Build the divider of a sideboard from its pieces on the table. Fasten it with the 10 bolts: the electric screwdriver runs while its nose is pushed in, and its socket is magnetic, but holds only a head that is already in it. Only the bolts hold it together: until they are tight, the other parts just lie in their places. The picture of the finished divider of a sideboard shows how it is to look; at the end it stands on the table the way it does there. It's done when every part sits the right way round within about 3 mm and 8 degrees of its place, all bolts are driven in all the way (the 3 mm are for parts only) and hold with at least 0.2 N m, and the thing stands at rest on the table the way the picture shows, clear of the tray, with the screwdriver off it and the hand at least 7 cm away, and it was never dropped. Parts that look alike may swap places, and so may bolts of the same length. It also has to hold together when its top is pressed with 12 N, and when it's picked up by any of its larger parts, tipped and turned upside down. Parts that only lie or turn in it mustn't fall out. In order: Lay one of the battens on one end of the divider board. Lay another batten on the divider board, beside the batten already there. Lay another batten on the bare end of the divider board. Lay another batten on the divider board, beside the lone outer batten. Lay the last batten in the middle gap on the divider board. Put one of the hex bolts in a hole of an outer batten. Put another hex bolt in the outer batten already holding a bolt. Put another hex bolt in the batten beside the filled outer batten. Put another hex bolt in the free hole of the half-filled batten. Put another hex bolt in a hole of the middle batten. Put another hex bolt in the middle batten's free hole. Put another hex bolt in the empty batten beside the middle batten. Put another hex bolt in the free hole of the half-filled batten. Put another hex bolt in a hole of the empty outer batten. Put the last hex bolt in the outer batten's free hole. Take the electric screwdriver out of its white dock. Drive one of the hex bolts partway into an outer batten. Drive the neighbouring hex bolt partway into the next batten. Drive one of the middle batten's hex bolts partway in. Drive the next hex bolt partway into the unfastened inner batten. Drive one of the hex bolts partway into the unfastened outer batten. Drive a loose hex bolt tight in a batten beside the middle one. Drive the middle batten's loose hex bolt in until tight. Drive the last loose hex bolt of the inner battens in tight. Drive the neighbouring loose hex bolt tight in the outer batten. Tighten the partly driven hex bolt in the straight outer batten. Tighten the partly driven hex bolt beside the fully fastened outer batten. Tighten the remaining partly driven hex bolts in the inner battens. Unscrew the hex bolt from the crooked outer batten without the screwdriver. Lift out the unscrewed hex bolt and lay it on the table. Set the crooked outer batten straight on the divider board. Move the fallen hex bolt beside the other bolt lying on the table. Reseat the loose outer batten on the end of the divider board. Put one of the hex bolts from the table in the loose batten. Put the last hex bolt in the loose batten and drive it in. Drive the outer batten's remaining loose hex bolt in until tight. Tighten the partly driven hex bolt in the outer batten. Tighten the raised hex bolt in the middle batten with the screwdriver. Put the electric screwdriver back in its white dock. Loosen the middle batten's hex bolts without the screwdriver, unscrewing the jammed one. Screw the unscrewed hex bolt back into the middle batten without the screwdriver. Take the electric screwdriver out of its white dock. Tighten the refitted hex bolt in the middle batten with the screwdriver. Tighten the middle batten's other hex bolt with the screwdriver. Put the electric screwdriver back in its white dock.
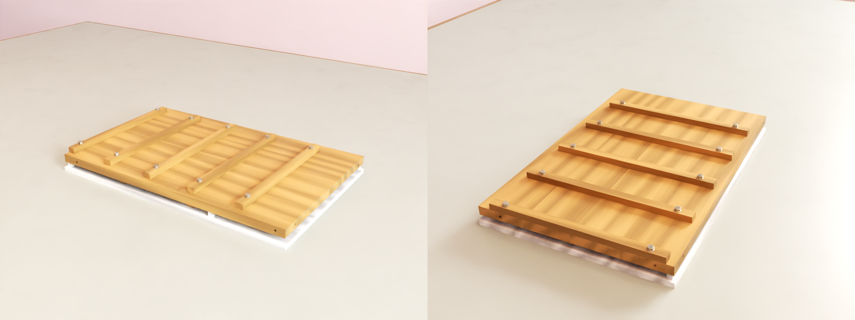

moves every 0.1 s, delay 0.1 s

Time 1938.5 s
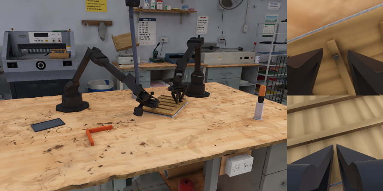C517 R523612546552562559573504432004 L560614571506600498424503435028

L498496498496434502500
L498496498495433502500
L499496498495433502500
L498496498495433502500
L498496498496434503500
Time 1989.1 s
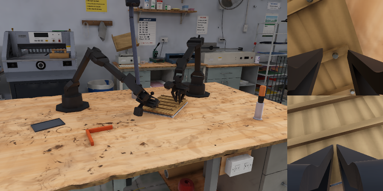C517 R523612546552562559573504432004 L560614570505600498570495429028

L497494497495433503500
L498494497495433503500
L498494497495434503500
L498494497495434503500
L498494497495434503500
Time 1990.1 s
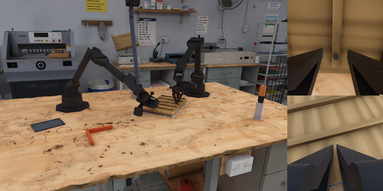C517 R523612546552562559573504432004 L560614570505600498536500593023

L497494497495434503500
L497494497495434503500
L497494497496447503500
L497494497497468502500
hold
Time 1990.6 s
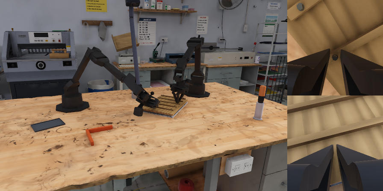C517 R523612546552562559573504432004 L560614570505600498453504588012

hold
hold
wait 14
L498494497498502501495
L498494497499504501500
L498494497499513501500
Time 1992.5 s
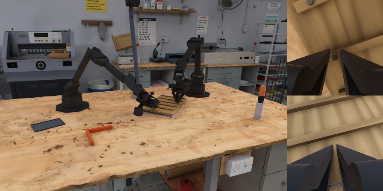C517 R523612546552562559573504432004 L560614570505600498444505583010

L498494497500526500497
L498494497500541500500
L498494497501554499500
L498494497501562499500
L498494497501566499500
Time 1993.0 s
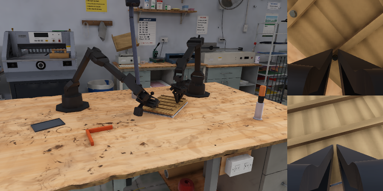C517 R523612546552562559573504432004 L560614570505600498483503599006

L498494497501568499500
L498495497501568499500
L498495496501568499500
L498495496501568500500
L498495496501569500500
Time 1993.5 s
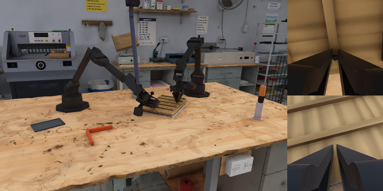C517 R523612546552562559573504432004 L560614571506600498573497568006

L497495496501568500500
L497495495501568500506
L497495495501568500500
L496495495501568500500
L496495495501568500500
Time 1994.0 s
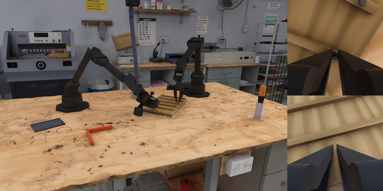C517 R523612546552562559573504432004 L560614571506600498596494473006

L496495495501568500500
L496495496501569500500
L495494496501568500500
L495495496501568500500
L495494496501568500500
